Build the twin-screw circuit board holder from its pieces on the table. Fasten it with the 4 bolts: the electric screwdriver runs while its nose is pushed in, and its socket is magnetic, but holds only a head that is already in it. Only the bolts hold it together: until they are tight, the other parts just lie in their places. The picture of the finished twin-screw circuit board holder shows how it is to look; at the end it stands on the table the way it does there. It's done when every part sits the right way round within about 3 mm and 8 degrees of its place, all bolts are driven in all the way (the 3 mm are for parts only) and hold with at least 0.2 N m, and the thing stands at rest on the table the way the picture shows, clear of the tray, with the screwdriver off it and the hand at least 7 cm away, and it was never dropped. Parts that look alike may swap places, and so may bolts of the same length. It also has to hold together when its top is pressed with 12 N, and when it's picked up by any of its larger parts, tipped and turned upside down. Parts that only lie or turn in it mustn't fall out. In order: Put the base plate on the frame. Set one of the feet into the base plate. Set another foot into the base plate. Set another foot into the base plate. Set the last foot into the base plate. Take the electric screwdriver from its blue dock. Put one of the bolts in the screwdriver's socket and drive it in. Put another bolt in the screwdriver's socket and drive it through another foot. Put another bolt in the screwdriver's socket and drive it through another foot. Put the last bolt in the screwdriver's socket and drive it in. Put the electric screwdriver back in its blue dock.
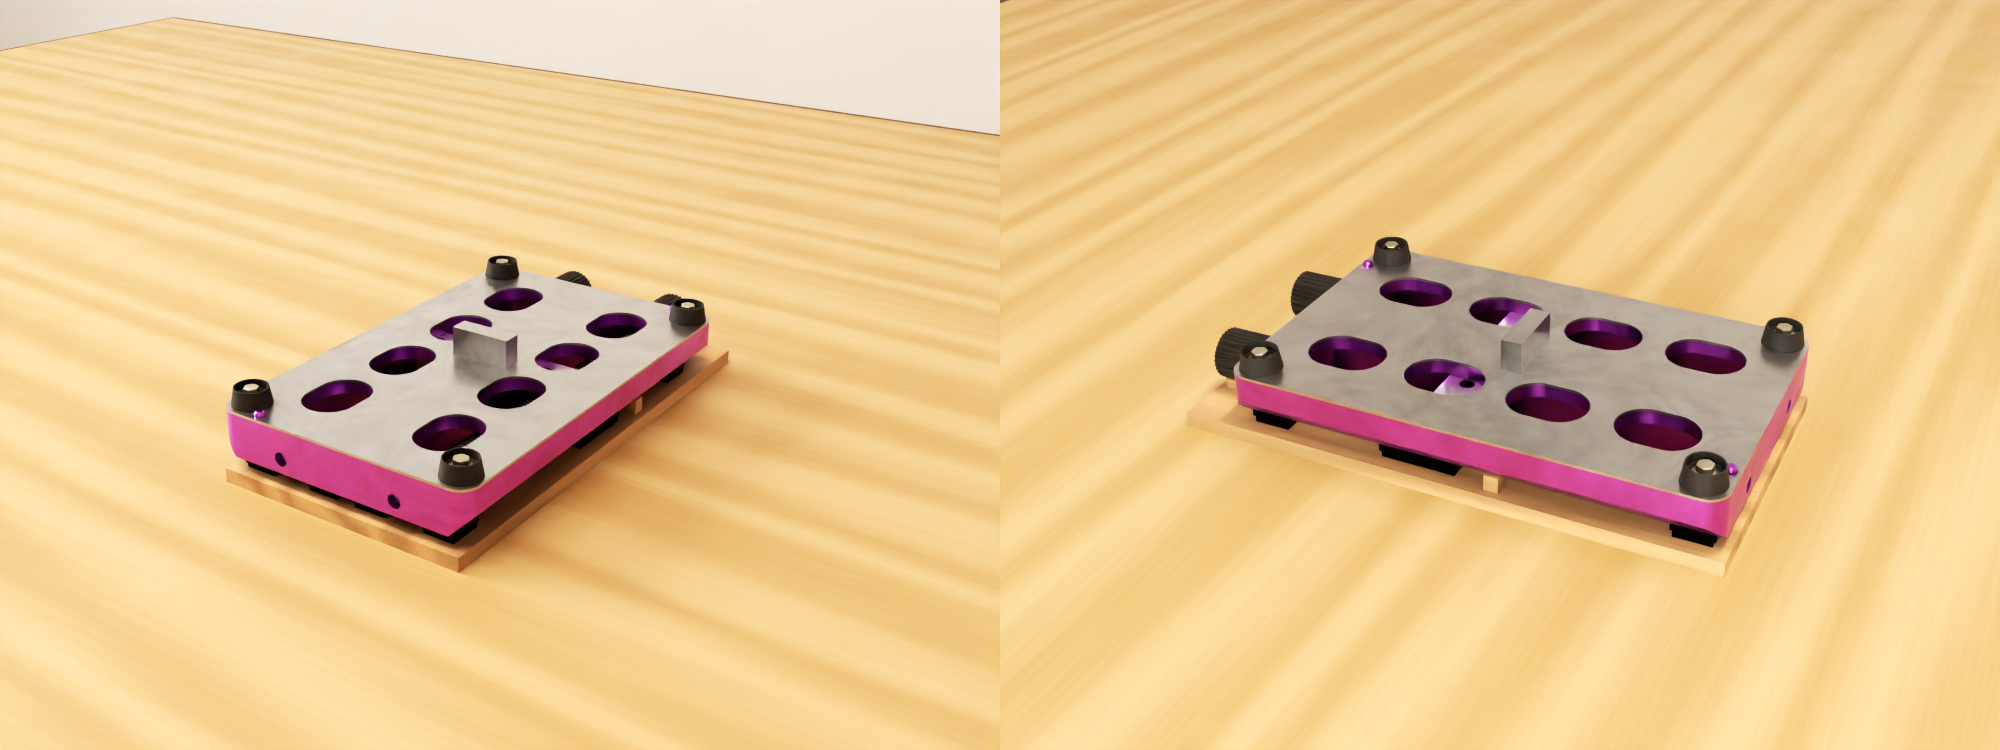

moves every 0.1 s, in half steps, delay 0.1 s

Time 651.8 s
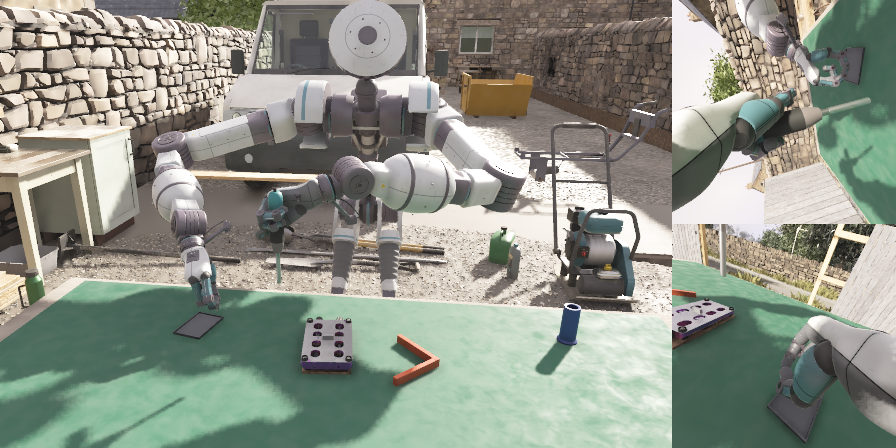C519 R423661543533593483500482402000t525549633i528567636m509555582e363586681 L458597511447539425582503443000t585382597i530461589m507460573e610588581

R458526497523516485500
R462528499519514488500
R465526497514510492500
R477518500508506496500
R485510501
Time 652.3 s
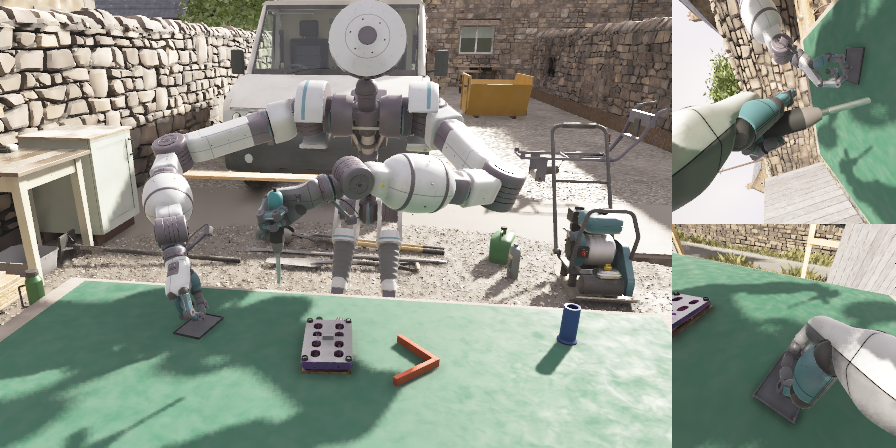C519 R413667543542591494487499401000t525549633i528567636m509555582e364587679 L458597511447539425582503443000t585382597i530461589m507460573e610588581

hold
R497500501500500500500
hold
hold
hold
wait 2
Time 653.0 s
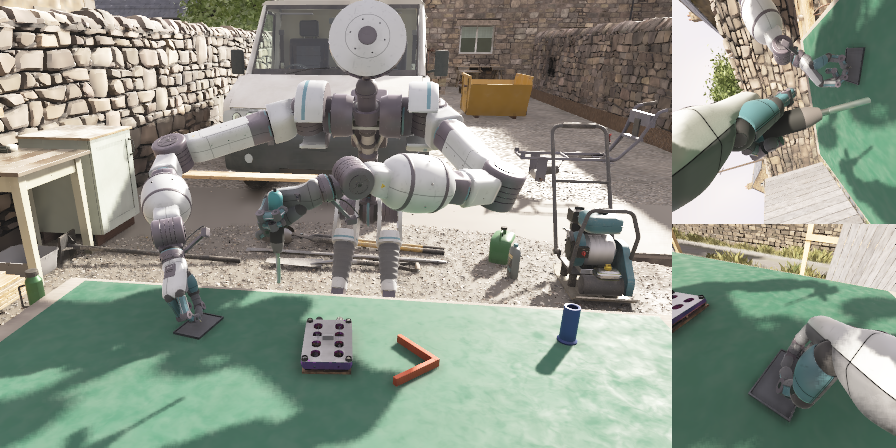C519 R412668543542591494486500401000t525549633i528567636m509555582e364587679 L458597511447539425582503443000t585382597i530461589m507460573e610588581

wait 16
R500504500
R500506500
R500508500
R500506500
R500506500
R500506500
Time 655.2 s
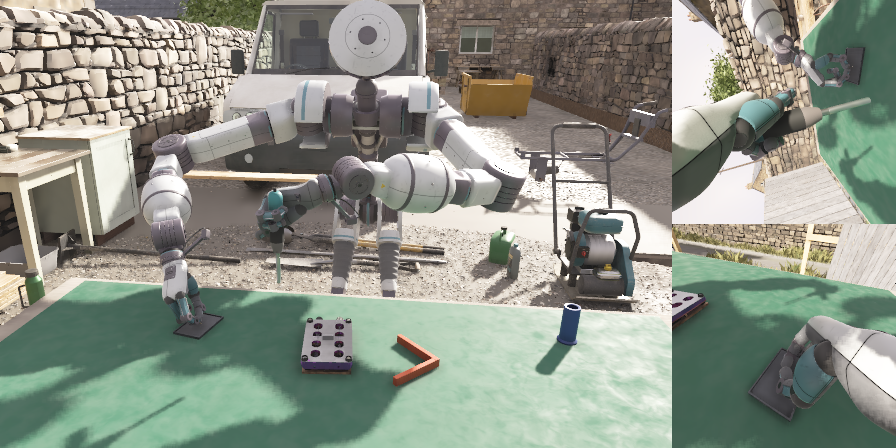C519 R412670543542591494487500401000t525549633i528567636m509555582e364588678 L458597511447539425582503443000t585382597i530461589m507460573e610588581

hold
R499504502
hold
R499502502
R500504500
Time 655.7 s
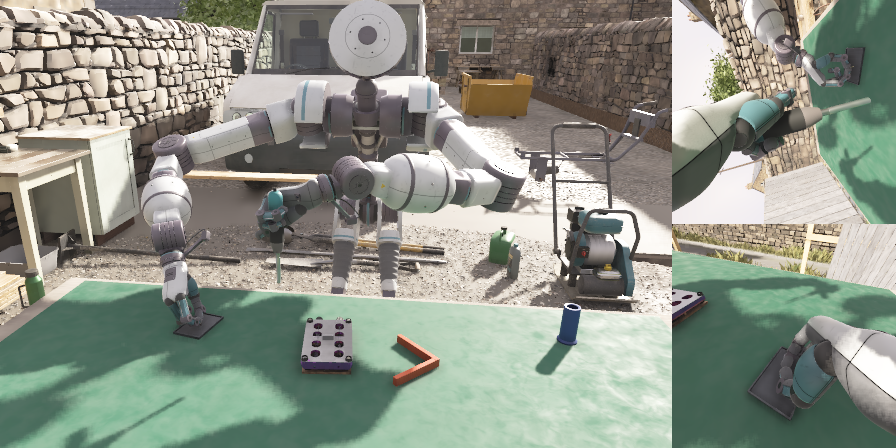C519 R412671543542591494486500401000t525549633i528567636m509555582e364588678 L458597511447539425582503443000t585382597i530461589m507460573e610588581

hold
R500500500
hold
hold
hold
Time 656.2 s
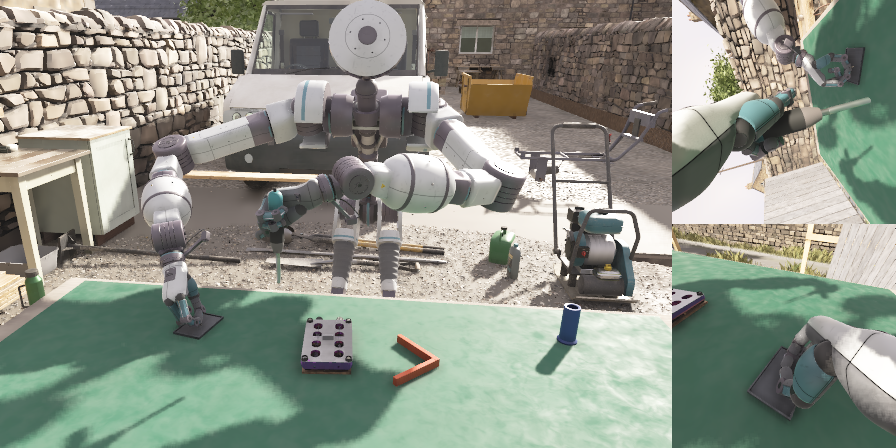C519 R412671543542591494486500401000t525549633i528567636m509555582e364589678 L458597511447539425582503443000t585382597i530461589m507460573e610588581

hold
hold
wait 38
Rt501502499i500498499
Rt500501500i500499500
Rt500499500i500501500
